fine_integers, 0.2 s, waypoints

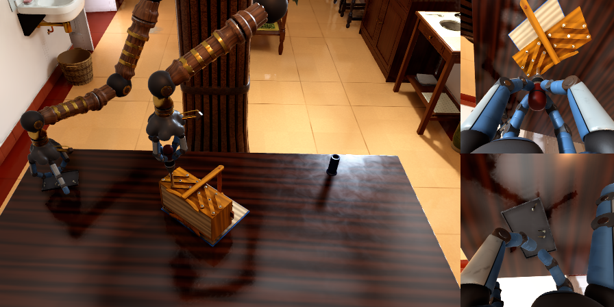R 536 -675 811, -1 0 -100, 64 -77 0, 12, tips 0 -15 163, 144 0 160, 0 16 163, -146 0 157. L 711 -142 1092, -4 -2 -100, 48 88 -4, 28, tips 0 23 177, 22 0 177, 1 -24 178, -24 0 178. Base. Camera 1720 48 1982, -75 2 -66, 1 100 2
53616,-67453,81062,-29514,-10661,77,1152,0,-1542,16262,14353,-25,15984,-4,1570,16274,-14611,20,15733,71101,-14217,109151,-7741,-30053,446,2762,0,2308,17739,2207,-26,17718,57,-2414,17797,-2361,-31,17778,0,0,0

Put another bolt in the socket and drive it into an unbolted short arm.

53629,-67459,81049,-29514,-10660,78,1169,0,-1548,16264,14632,-25,15712,-3,1581,16269,-14548,22,15809,71102,-14193,109146,-7738,-30048,452,1262,300,-484,15944,-1684,78,14924,50,1777,14710,1246,68,15279,13,13,0
